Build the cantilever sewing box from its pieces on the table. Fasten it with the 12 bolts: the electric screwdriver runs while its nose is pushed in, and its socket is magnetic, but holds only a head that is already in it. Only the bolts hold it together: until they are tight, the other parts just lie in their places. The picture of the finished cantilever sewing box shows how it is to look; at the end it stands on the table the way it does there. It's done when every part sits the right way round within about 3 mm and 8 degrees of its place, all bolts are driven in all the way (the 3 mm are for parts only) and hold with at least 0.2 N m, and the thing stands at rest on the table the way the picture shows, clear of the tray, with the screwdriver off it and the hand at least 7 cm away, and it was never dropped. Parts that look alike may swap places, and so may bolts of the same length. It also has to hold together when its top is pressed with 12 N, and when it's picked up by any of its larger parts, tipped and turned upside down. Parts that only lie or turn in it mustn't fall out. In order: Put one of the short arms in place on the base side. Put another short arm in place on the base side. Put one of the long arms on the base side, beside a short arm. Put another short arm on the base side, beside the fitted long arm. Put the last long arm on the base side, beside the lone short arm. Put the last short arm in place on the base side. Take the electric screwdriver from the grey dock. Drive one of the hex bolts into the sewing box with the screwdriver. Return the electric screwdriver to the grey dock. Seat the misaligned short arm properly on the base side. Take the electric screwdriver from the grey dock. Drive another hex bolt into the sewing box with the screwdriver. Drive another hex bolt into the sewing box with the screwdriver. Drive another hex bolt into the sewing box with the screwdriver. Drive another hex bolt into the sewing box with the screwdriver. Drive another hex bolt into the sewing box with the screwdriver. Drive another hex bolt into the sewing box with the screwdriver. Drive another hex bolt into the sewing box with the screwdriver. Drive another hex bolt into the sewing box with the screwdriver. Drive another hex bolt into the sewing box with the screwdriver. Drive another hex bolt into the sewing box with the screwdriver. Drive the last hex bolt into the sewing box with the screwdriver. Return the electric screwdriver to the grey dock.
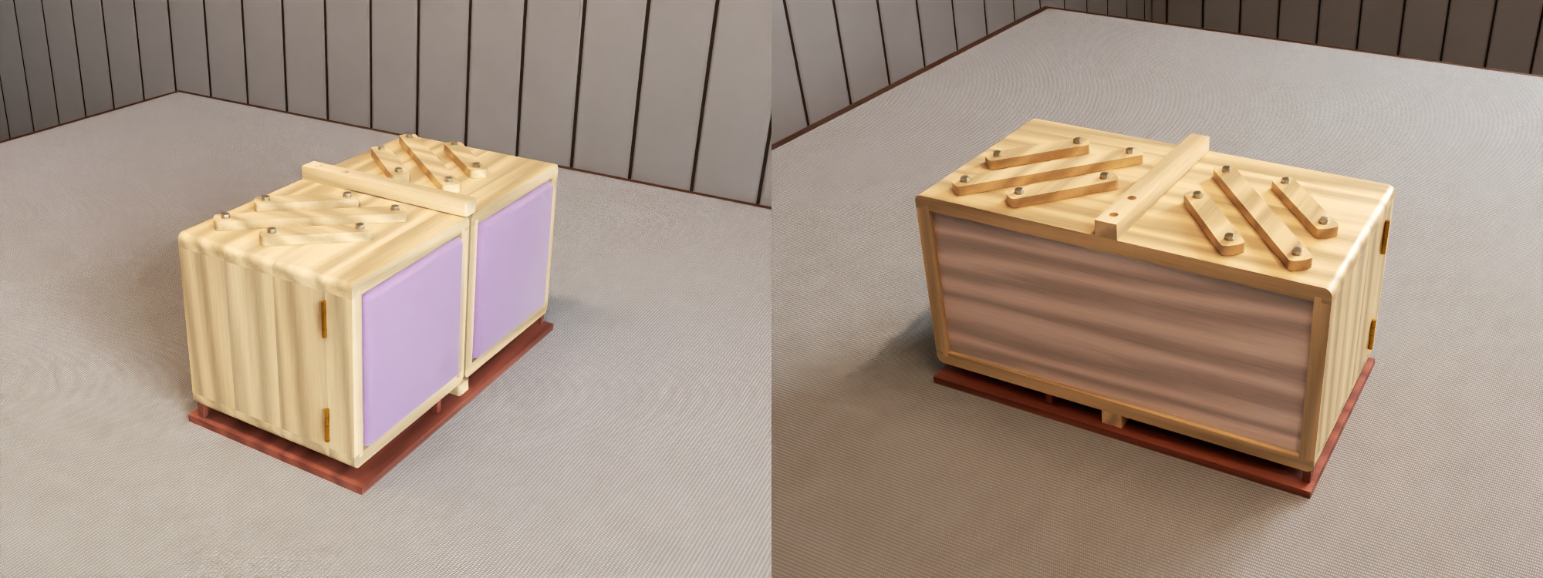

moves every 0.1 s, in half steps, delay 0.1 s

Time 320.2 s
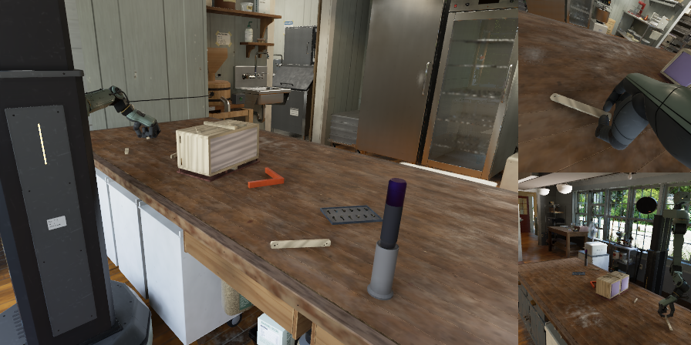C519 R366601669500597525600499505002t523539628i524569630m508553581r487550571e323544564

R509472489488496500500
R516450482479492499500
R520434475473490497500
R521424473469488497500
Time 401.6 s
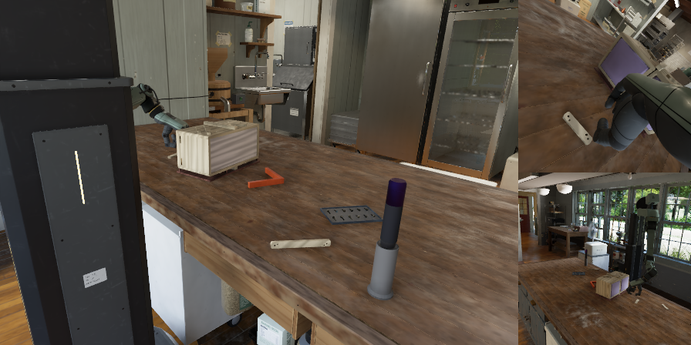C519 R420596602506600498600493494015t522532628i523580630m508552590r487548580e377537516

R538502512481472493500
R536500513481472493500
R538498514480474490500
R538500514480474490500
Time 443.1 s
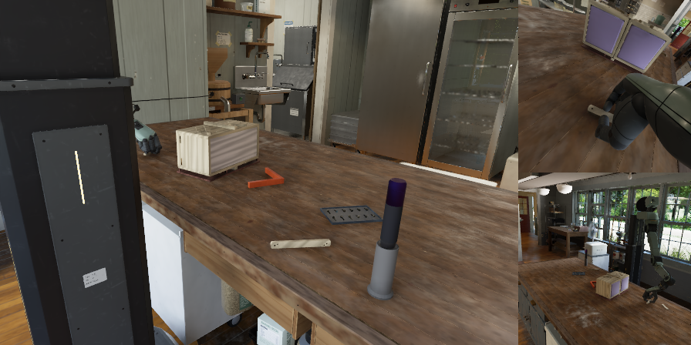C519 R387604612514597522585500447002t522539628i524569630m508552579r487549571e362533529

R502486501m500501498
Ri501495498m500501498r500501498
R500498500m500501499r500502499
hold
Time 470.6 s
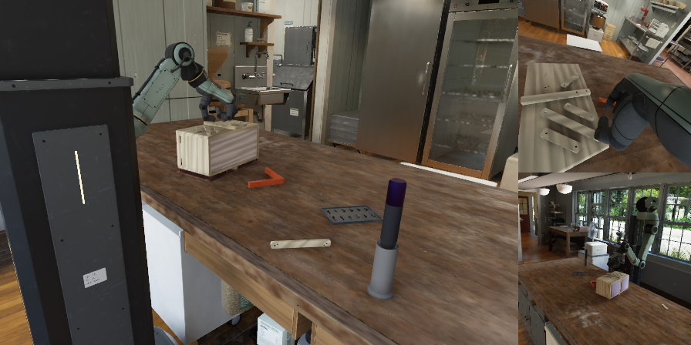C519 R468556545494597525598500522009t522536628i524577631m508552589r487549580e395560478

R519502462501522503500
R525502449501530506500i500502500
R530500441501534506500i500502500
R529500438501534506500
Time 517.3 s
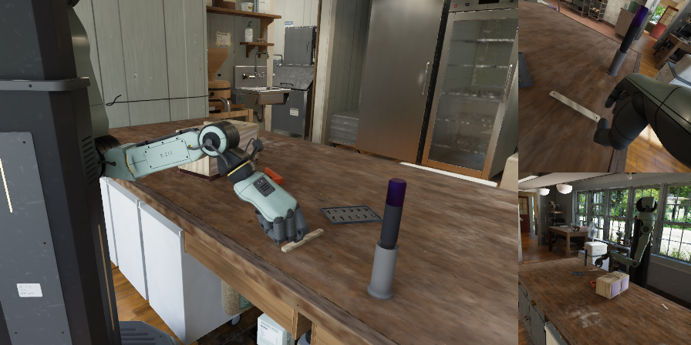C519 R518598423518597519572500431015t522532629i523581630m508552590r487549579e404563455

R564536552500510500500
R540532534
R513524513
R500516500
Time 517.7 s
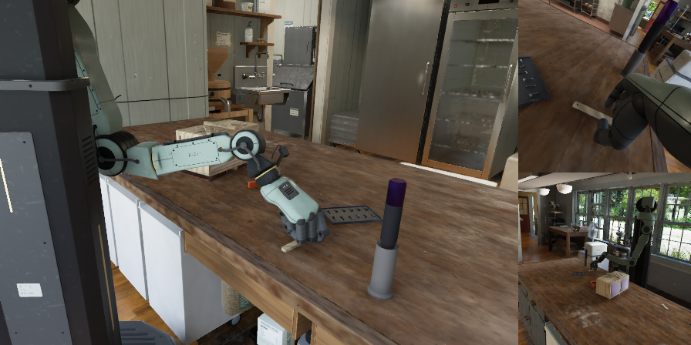C519 R531605433518597517567500426015t522532629i523581630m508552590r487549579e413560457

R497510498
hold
R500502500
hold
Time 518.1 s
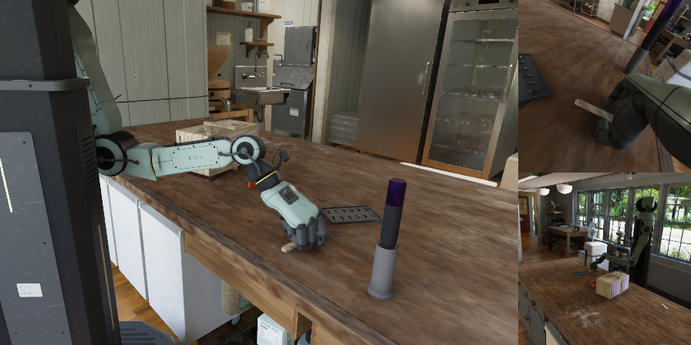C519 R531607433519597517567500426015t522532629i523581630m508552590r487549579e413560457

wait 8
Rt501500500
hold
hold
hold
hold
Rt500500501
Ri500499501
hold
Rt499500500
hold
hold
R500502500i500500499
hold
Ri500501500
hold
Rt500501500i500499500
Rt500504500i500495500
hold
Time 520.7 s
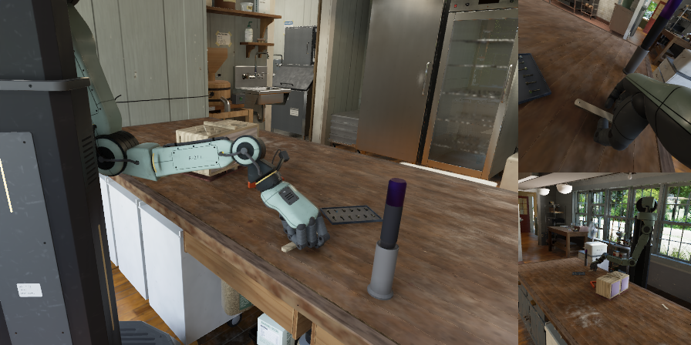C519 R531607433519597517567500426014t522533628i523580630m508552590r487549579e413561457

Rt500504500i501495500
Ri501495500
Ri501495500
R500500500t500502500i500495500
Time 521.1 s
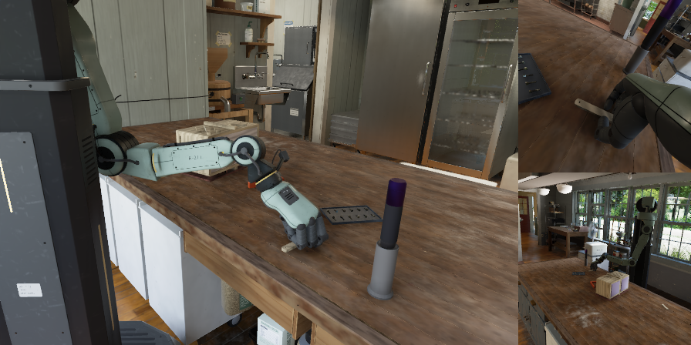C519 R531607433519597517567500426006t522537628i524574630m508552590r487549579e413561457

Rt500502500i500495500
Rt500500501i499500500
Rt500500499i500499499m500500499
Rt500502499i501497498m500500496r500500497
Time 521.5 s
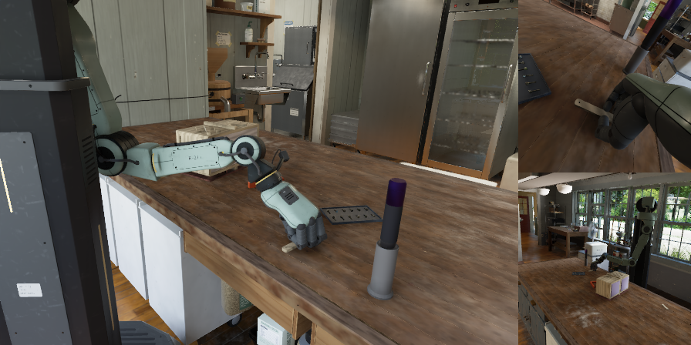C519 R531607433519597517567500426003t522539629i524570631m508552590r487549579e413561457

hold
Rt500504499i501495499m500500496r500500496
Rm500500496r500500497
Rt500504499m500500496r500500497
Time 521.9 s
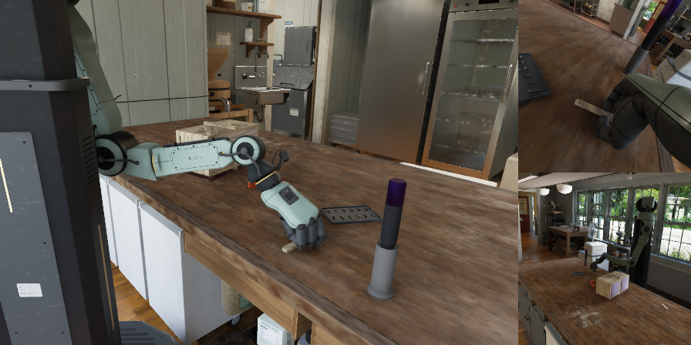C519 R531607433519597517567500426003t522539628i525569630m508552586r487549576e413561457

R498498499t500505499m500500496r500500497
R497496501m500500496r500500497
R500488500i501495497m500500496r500501497
R500480500t501505498m500500496r500501497
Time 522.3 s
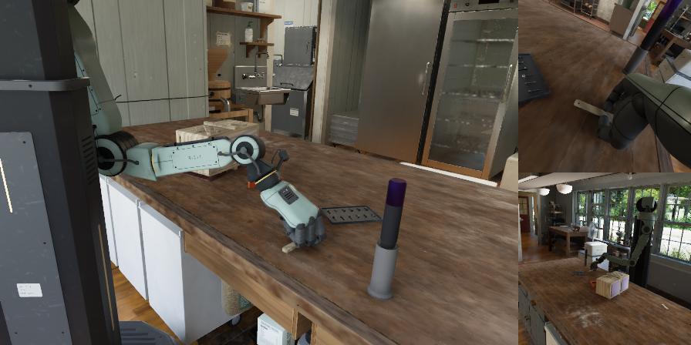C519 R531607433519597517567500426002t522539629i525569631m508552581r487549572e413561457

R500476500m500501497r500501497
R500480500
R500488500m500501499r500501498
Rr499502499
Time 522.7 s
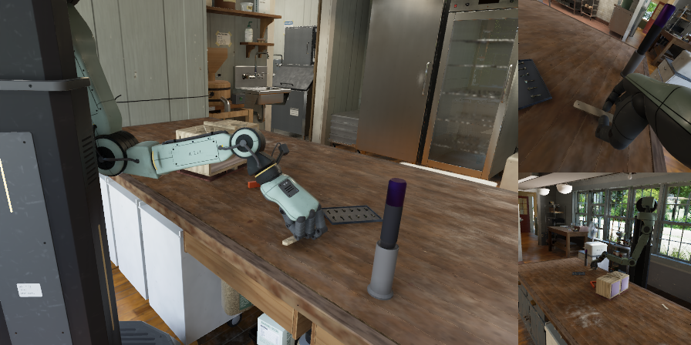C519 R531602433519597517567500426002t522539629i525569631m508553576r487550569e413560457

hold
hold
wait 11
R498496503
R497490512500496500500
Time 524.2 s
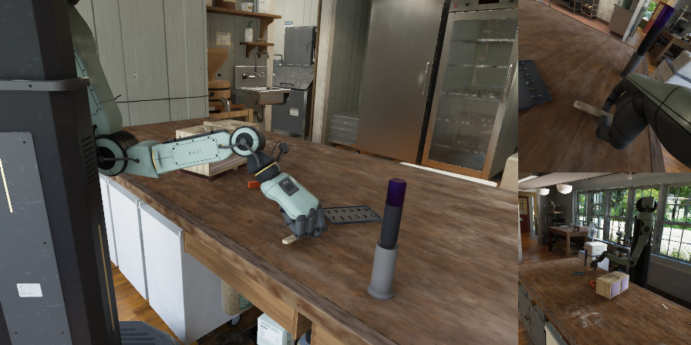C519 R531602433519597517567500426003t522539629i525569631m508554576r486552568e413560457

R495480523500490500500
R491464541500480500500
R487452555500474500500
R485446561502472501500
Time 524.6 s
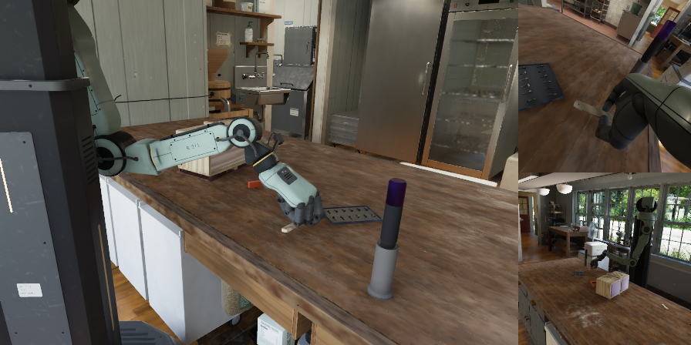C519 R529595440517597519575500433003t522539629i525569631m508554576r486552568e412561458

R487444563502470501500
R490442562502470501500t501505498
R490440562503470502500i500495498
R490440562503470502500
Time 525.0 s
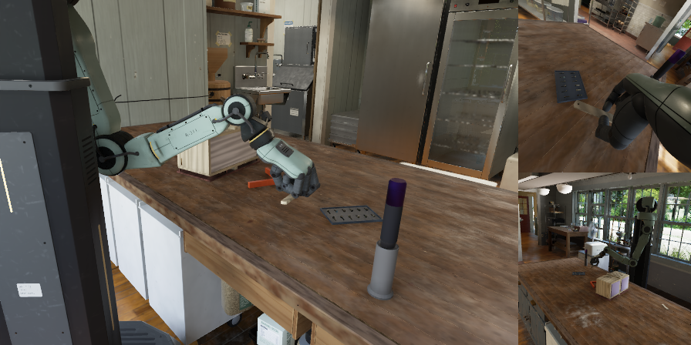C519 R526583454512597523587500451003t522539629i525569631m508554576r486552568e411561459

R489440564502468501500
R486440564502468501500
R486442564503470502500
R488446565503470502500
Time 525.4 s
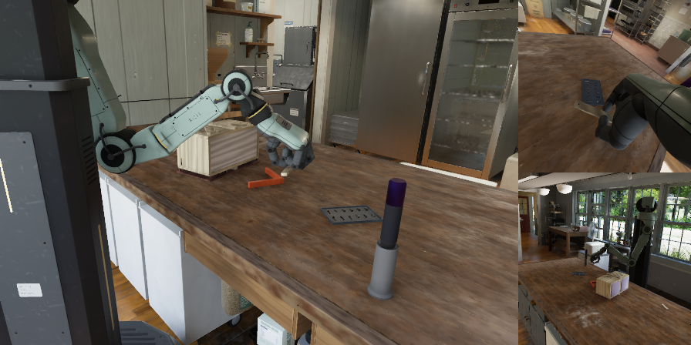C519 R523570468506597525596501473003t522539629i524569631m508554576r486552568e416560460

R490450569502468501500
R488460573502468501500
R488472575502466504500
R486484579502464504500
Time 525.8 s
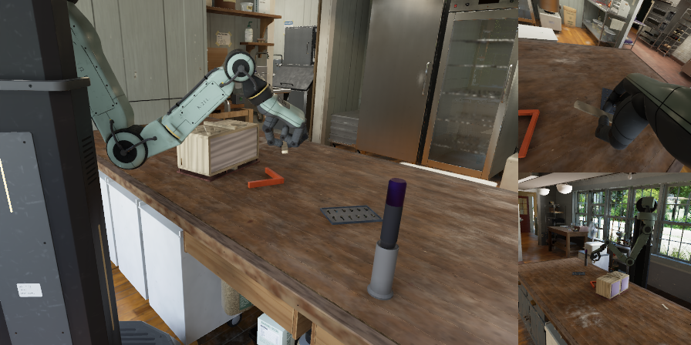C519 R520560484499596527600502496003t522539629i524568631m508554576r486552568e422558463

R486492579502464501500
R487496577502464501500
R486498579503464502500
R484500579503464502500
